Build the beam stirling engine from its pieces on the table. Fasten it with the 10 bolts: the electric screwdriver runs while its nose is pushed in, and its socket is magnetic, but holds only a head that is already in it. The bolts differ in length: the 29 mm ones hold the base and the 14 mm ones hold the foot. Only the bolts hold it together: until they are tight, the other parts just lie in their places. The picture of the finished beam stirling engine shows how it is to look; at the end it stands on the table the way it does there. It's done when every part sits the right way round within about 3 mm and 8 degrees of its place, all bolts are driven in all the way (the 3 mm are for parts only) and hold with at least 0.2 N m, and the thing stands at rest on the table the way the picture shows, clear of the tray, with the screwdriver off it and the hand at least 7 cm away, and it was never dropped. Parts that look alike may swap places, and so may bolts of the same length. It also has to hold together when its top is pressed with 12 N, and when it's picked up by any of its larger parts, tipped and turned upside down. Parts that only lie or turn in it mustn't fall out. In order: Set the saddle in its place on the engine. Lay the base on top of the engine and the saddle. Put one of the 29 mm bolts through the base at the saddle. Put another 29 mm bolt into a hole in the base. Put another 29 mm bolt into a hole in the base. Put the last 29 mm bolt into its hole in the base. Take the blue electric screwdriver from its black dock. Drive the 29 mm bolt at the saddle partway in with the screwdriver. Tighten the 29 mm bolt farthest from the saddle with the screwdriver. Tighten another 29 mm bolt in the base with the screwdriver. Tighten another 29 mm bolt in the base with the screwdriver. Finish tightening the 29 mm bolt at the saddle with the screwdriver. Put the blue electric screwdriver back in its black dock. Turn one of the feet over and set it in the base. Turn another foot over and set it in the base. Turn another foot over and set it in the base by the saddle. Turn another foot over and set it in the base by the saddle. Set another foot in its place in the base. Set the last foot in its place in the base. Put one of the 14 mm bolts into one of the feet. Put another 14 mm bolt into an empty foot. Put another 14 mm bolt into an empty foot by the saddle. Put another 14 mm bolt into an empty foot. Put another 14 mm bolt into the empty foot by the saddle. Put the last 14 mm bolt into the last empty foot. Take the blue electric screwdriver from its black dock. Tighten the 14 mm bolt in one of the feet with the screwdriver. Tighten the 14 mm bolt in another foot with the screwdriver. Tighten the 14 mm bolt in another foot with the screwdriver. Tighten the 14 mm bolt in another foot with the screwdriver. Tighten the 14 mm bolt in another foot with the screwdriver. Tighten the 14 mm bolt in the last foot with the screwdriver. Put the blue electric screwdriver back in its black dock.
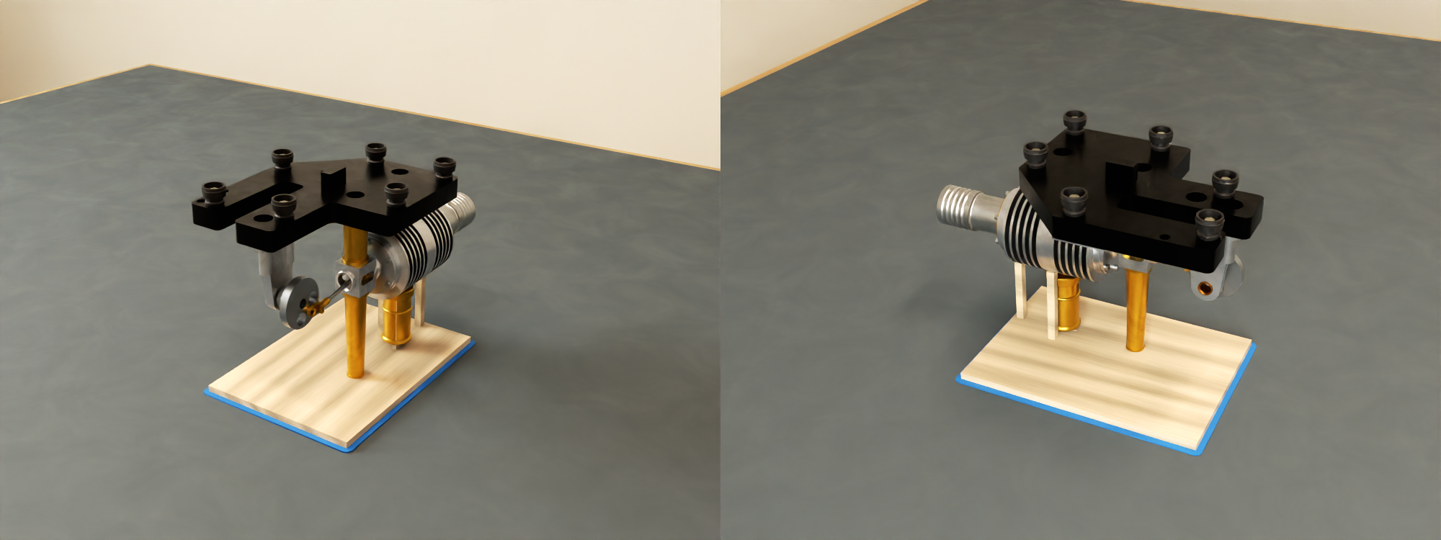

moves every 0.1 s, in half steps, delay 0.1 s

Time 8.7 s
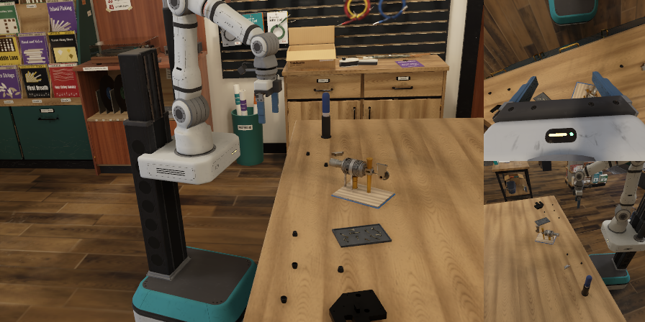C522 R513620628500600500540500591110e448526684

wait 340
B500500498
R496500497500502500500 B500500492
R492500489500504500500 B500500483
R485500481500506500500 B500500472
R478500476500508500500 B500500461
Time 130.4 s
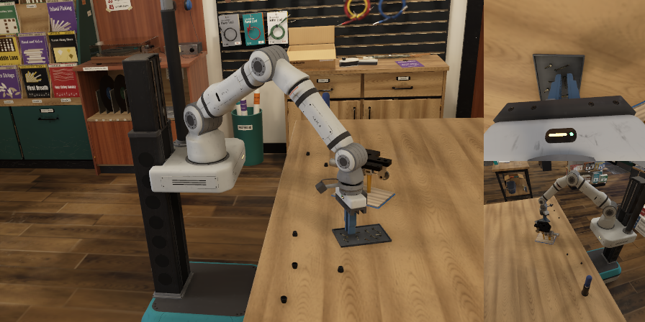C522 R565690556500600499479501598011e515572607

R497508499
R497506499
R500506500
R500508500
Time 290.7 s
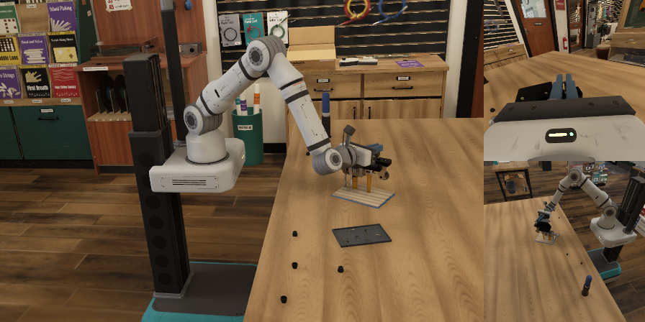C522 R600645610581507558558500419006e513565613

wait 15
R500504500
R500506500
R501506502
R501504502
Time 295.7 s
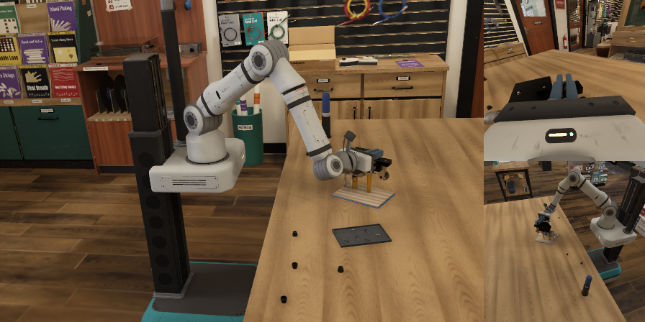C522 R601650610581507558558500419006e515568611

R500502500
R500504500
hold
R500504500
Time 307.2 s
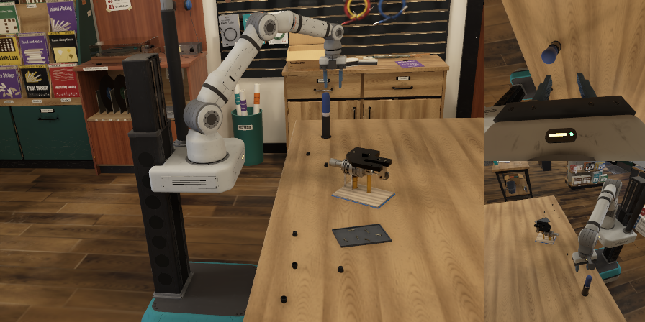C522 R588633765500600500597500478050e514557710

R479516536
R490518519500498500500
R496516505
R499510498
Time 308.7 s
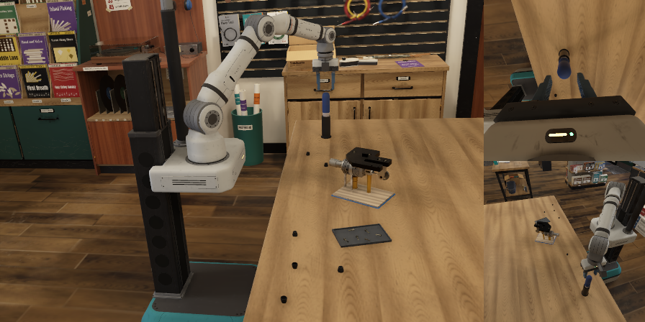C522 R583637773501600500598499482050e512559714

R497512499
R497526499
R497540499
R500552500
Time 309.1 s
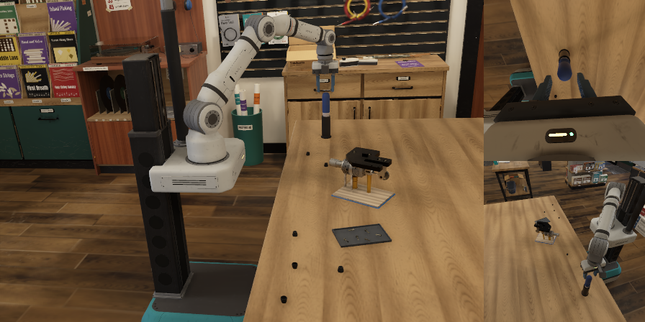C522 R583640773501600500598499482050e513559714

R500556500
R501552497
R499544498
R500532500
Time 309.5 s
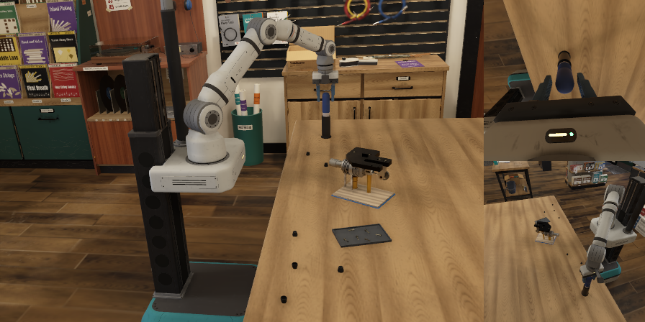C522 R583652773500600500598500482050e514562716

R501522502
R501514502
hold
R500502500
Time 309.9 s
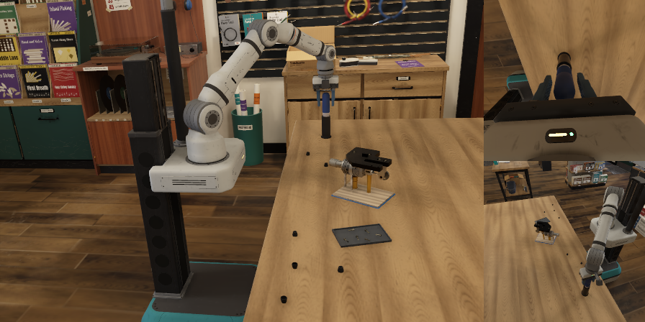C522 R583656773501600500598499482050e515563717

R499500498501500502460
R499500498501500502460
R500500500500500500460
hold
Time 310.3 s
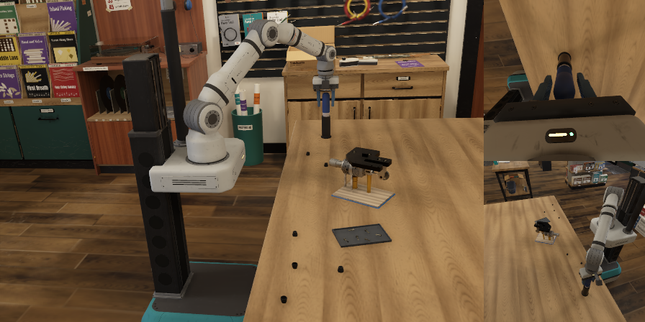C522 R583656773500600501598500482045e516563717

R500498500500500500460
hold
hold
hold
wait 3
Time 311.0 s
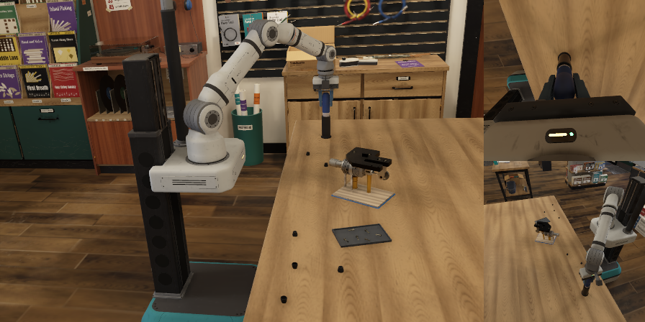C522 R583656773500600501598500482034e516563717

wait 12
R500490500
R500478500
R498454501
R496432500
R498410501
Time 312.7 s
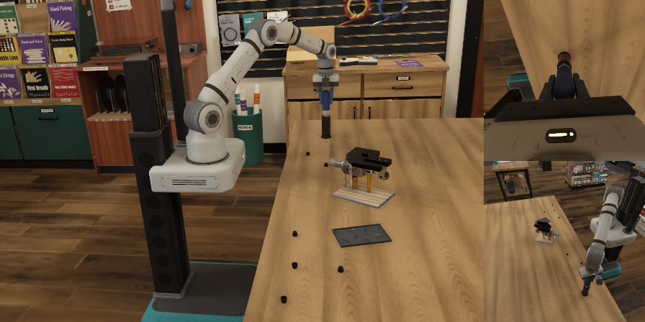C522 R583652773500600500598500482034e515562716

R501398502
R501412502
R500438500
R504454491
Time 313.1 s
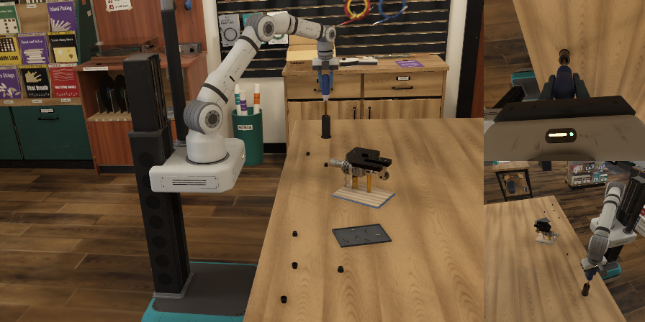C522 R583634773500600501598500482034e512558714

R512454476
R524458447
R535474416
R539488398
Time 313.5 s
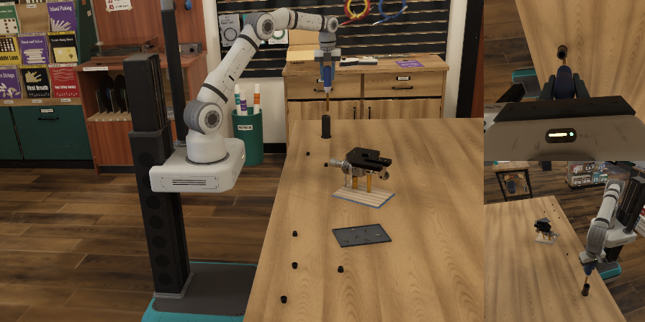C522 R585625768500600501598500482034e512556711

R534492394
R529492392
R527490388
R523490386
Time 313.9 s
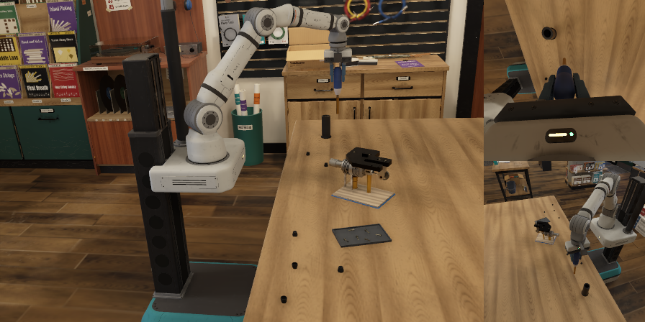C522 R592623747500600501598500482034e512551700

R519492386
R514492386
R516494385
R512494387
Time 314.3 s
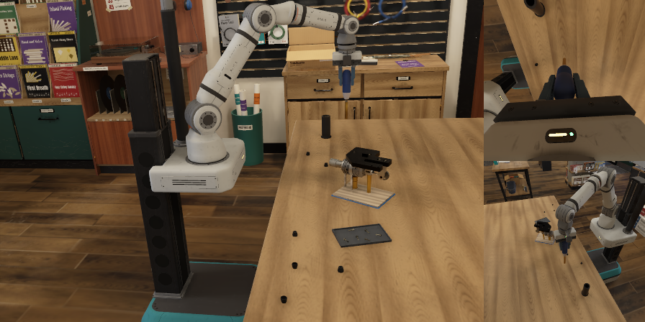C522 R597622723500600501598500482034e511546689

R506492388
R502490388
R499490387
R497490388
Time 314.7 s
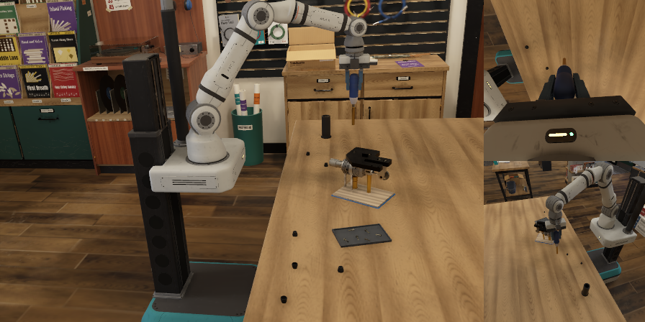C522 R599621700500600501598500482034e510543679

R493492388
R487492387
R483492387
R479492389
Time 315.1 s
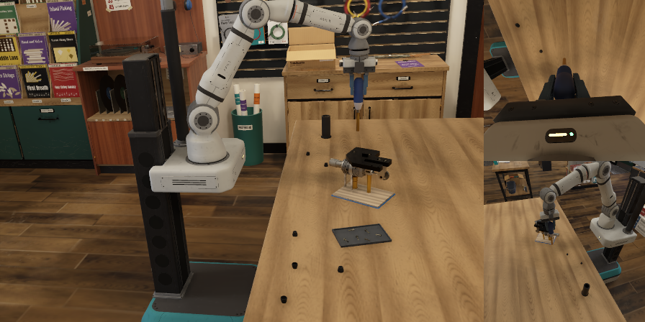C522 R597620677500600501598500482034e507540670

R477492388
R471492391
R470490396
R466490407
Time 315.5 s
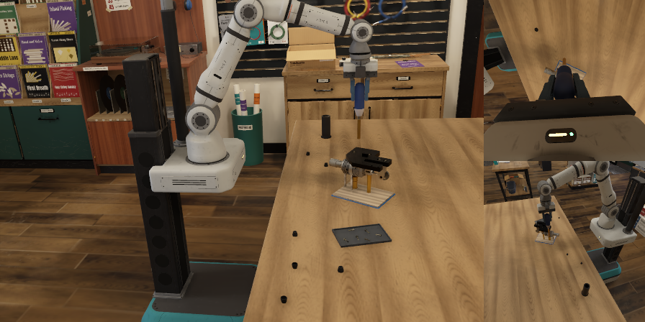C522 R593619653500600501598500482034e503538662

R465492417
R469492433
R476492447
R485500467
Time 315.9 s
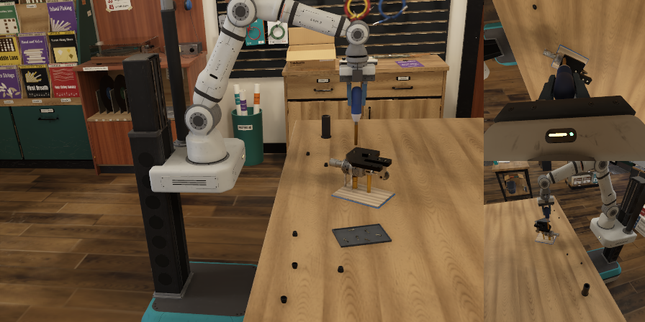C522 R586617636500600501598500482034e498536657

R493508483
R497508495
hold
hold
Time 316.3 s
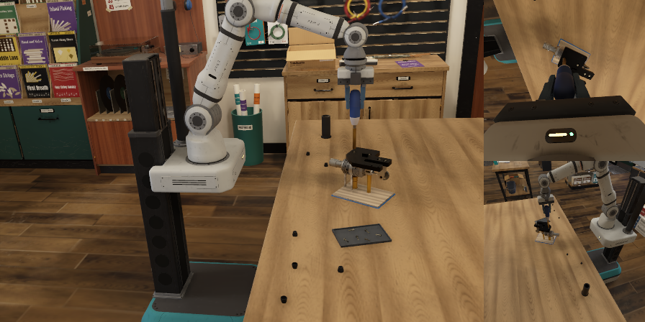C522 R584619631500600500598500482034e497536655

hold
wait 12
R504498500
R513498502
R522498504
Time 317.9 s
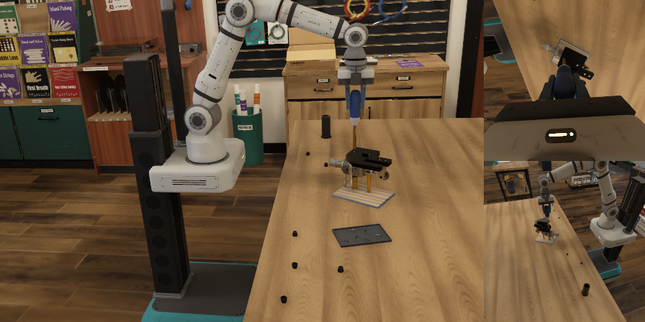C522 R585619631500600500598500482034e498536655

R527500504
R524500503
R519498501
R510496502
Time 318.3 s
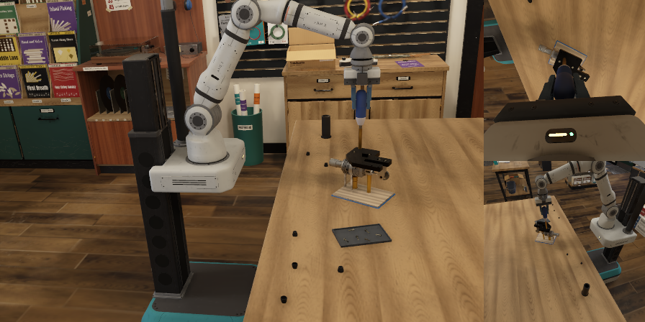C522 R590619632500600500598500482034e502538655

hold
R500498500
R500498500
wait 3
R498500501
hold
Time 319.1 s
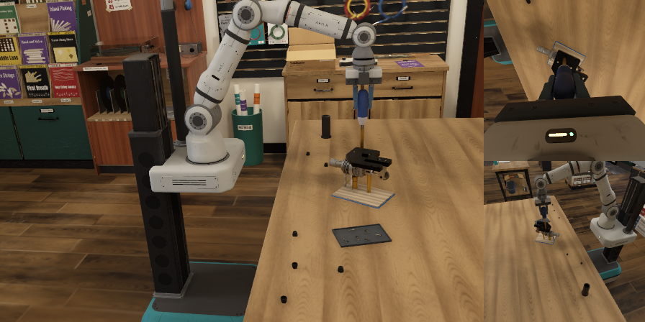C522 R591619632500600500598500482034e503539655

R500500500
R500500500
hold
R498500501
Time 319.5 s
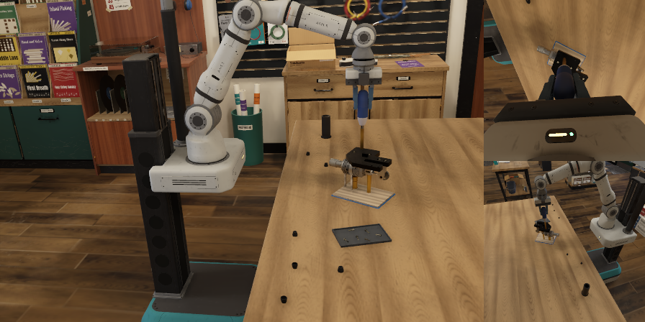C522 R591620632500600500598500482034e503539655

R498500501
hold
R500500500
R500500500
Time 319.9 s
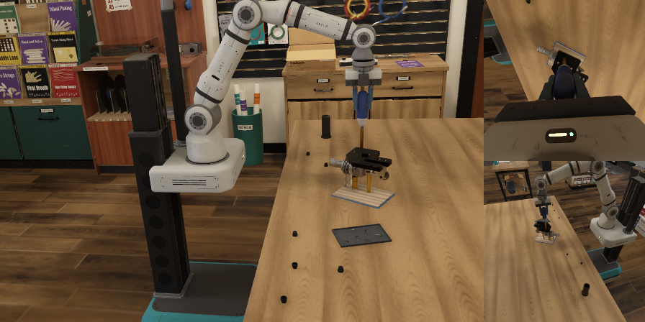C522 R591620632500600500598500482034e503539655

hold
R500500500
R498500501
R498500501
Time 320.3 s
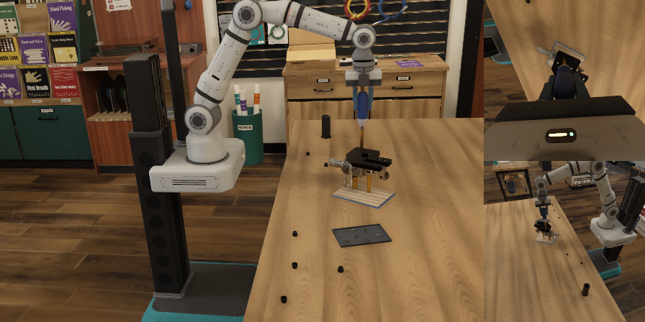C522 R591621632500600500598500482034e503539655

hold
R500500500
hold
R500502500
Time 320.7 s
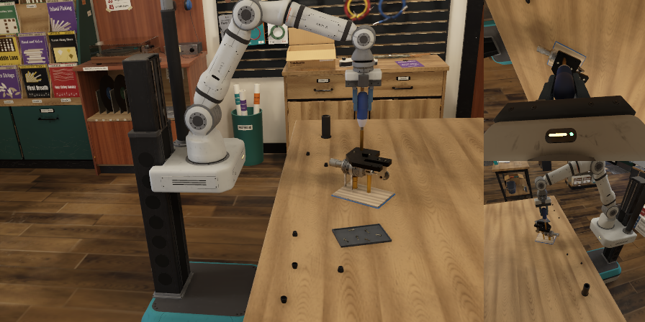C522 R591621632500600500598500482034e503539655

hold
hold
hold
hold
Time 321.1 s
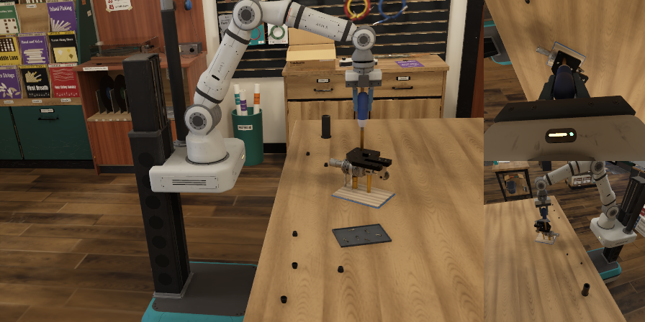C522 R591621633501600500598500482034e503539654

hold
hold
hold
hold
